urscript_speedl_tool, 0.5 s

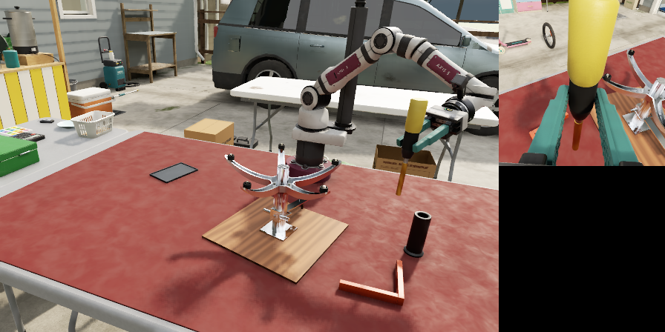R 357 256 730, -81 35 -47, -51 0 86, 30. Camera 557, 1 40 92, 100 -3 0

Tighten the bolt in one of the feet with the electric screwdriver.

speedl(in_tool([0.148, 0.061, 0.170, -0.17, 0.01, 0.07]), a=5)
rq_move(255)
